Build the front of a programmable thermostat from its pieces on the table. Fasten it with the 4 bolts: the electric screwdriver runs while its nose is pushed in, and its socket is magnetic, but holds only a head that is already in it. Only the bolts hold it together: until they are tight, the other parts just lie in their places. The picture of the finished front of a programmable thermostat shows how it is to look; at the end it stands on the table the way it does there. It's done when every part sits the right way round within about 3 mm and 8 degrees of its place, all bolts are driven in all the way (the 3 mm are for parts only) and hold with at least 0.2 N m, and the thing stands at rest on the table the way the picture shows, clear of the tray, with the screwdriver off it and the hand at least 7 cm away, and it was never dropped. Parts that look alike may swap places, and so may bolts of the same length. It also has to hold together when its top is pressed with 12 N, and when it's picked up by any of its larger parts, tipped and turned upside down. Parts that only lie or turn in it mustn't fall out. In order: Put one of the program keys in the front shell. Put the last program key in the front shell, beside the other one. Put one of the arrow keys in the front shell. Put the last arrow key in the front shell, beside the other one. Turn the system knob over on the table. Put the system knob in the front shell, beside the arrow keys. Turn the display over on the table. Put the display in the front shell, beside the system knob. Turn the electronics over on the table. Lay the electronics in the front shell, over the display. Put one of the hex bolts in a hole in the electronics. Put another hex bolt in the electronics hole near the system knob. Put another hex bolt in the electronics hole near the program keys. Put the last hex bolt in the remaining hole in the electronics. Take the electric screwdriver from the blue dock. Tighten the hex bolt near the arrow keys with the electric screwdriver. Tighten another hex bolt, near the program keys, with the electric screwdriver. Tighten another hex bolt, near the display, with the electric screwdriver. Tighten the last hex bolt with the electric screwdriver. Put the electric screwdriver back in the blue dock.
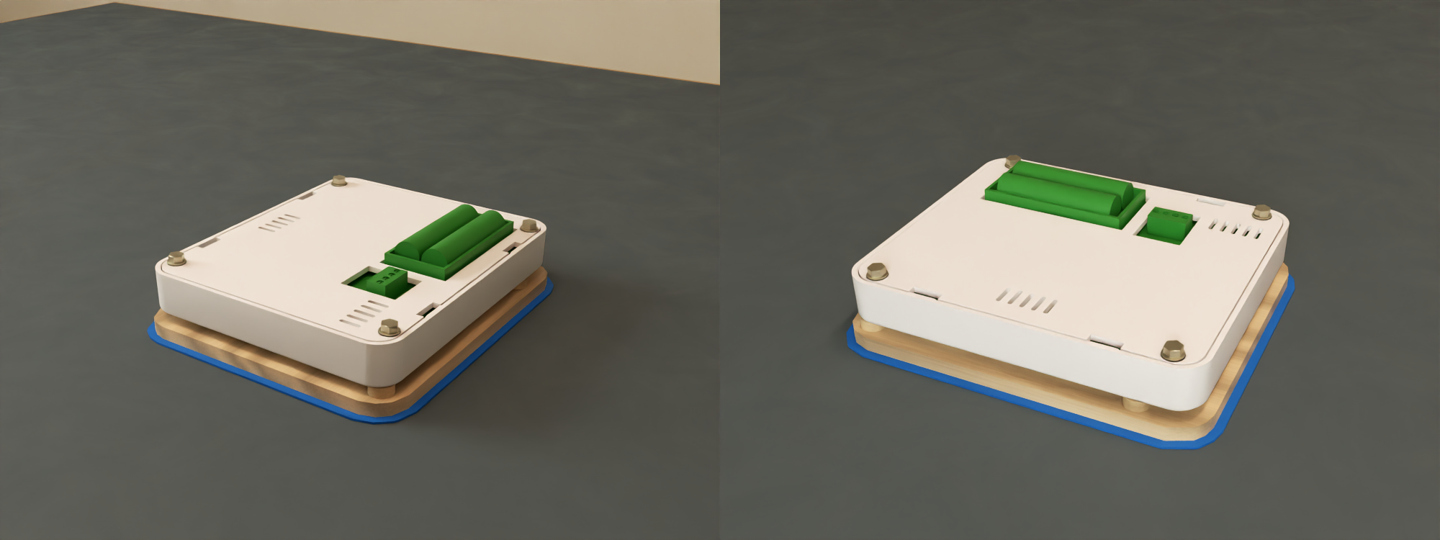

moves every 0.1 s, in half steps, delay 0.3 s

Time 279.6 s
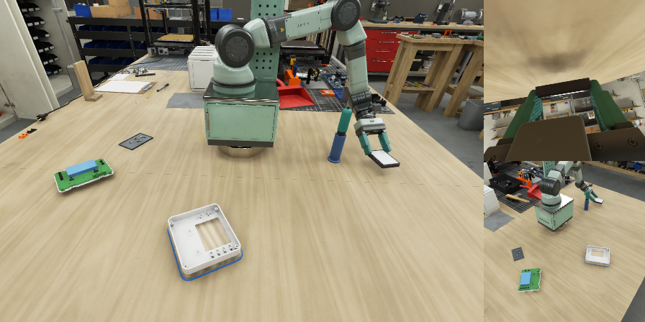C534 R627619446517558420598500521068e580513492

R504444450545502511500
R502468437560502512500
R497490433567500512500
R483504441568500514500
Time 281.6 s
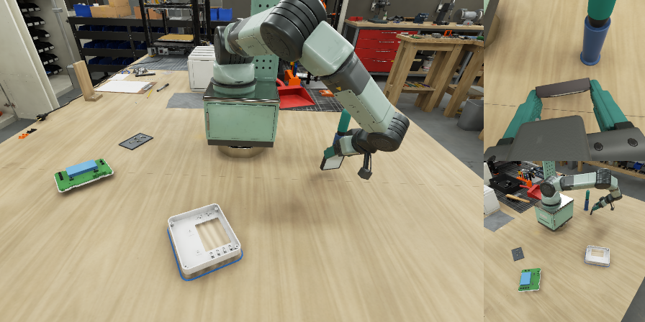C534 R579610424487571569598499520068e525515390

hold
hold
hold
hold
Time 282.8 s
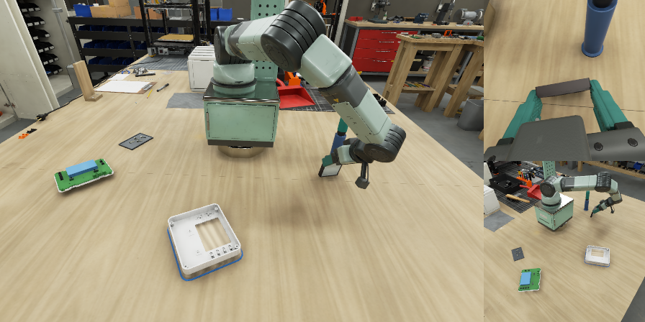C534 R579615421487572568598499520069e526519390

R509534466462500490500
R505534471461500492500
R504530475461500492500
R503528480461500492500
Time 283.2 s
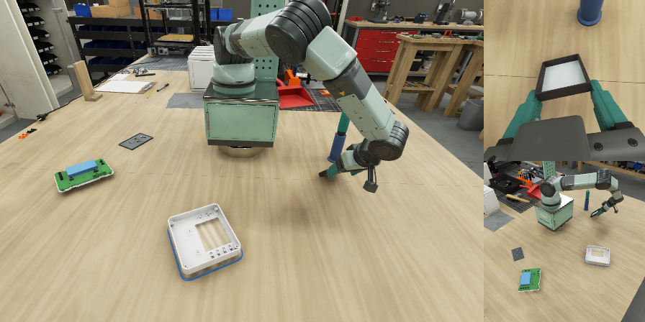C534 R581620411490585552598499520069e528516391

R502526484462500493500
R502526488465500493500
R503524493468500492500
R503524493469500493500
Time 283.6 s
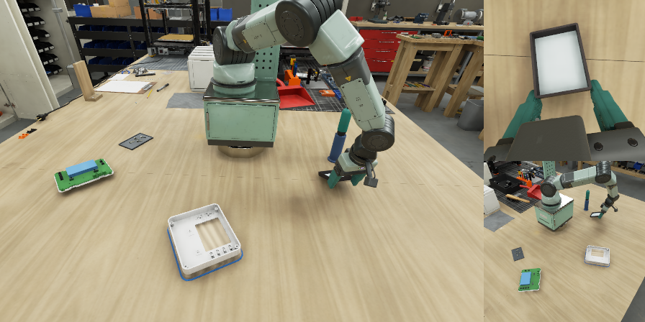C534 R582627406496596527598499520069e533508396

R504516495475500496500
R502506497
hold
hold
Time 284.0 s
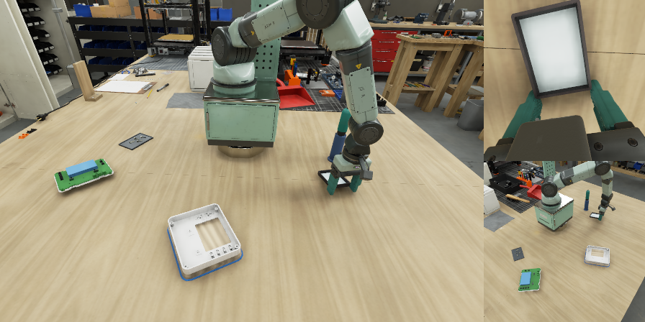C534 R583632405500600504598499520069e544501406

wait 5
R500500500500500500514
R500500500500500500510
hold
hold
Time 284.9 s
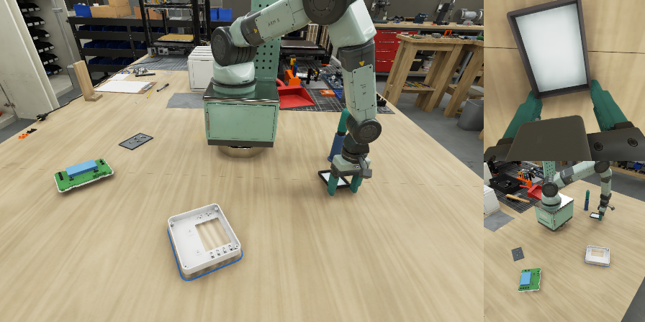C534 R583632404501600501598499520068e548500410

hold
hold
hold
hold
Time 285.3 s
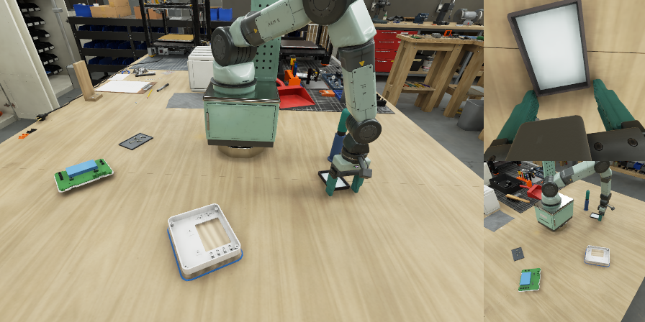C534 R583632404501600501598499520078e548500410

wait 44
R500486500
R502468504
R510460523
R517464547500498500460
R520472562500498500460e525468548
R520482565500500500460
R517496549500500500500
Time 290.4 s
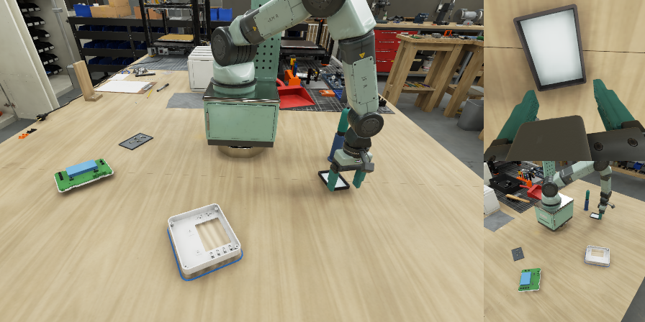C534 R584627406501600501598499520078e547496412

R512508530500498500460
R504510514500500500463
R501506506500500500500
hold
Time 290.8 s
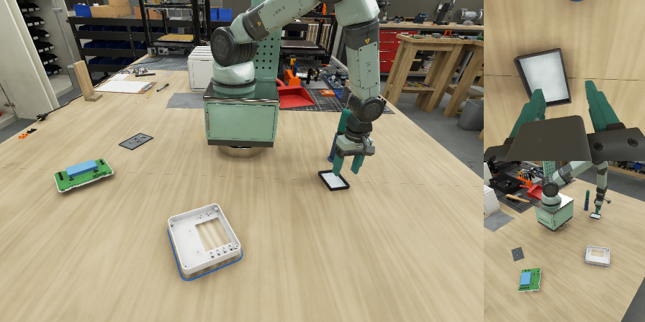C534 R588623418501600500598499521050e552491421

R500500500
hold
hold
hold
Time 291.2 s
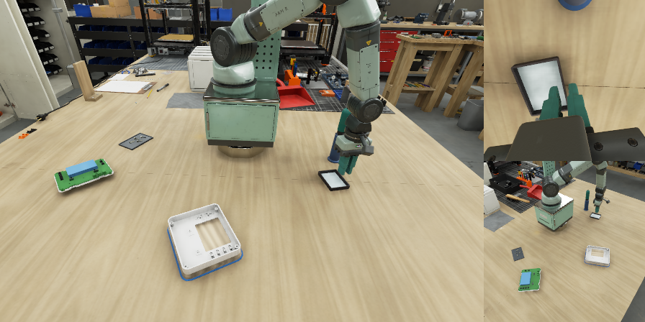C534 R588625420501600500598499521013e554492422

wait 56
R500508500
R497518500
R497526500502500501500
R499526502
R499522502
